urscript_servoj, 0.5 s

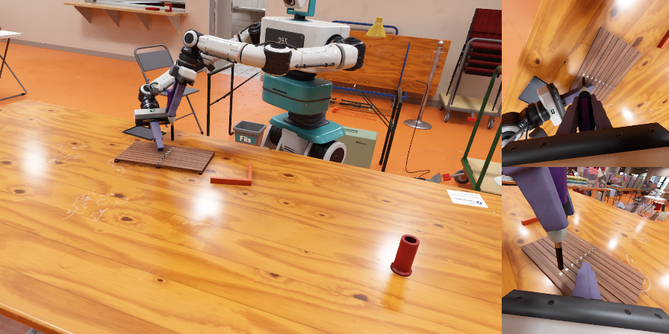R joints 59 36 -75 58 -47 51 -85, 611 -109 32, 23 82 -53, 96 -27 0, 0. L joints 88 -7 -84 63 -112 83 -125, 562 -114 158, 33 -9 -94, 26 97 0, 27. Torso joints 323. Base. Camera 1171 1006 570, -60 -67 -44, -76 64 7
servoj([1.0319, 0.6248, -1.3046, 1.0054, -0.8256, 0.8831, -1.4906]) # right
rq_move(255) # right
servoj([1.5292, -0.1219, -1.4614, 1.1048, -1.9474, 1.4525, -2.1740]) # left
rq_move(201) # left
set_torso([0.323])
set_base([0.000, 0.000, 0.0000])

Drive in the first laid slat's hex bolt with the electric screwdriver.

servoj([1.0324, 0.6234, -1.3093, 1.0031, -0.8299, 0.8836, -1.4870]) # right
rq_move(254) # right
servoj([1.5170, -0.1183, -1.4713, 1.1127, -1.9550, 1.4417, -2.1663]) # left
rq_move(255) # left
set_base([0.000, 0.000, 0.0003])
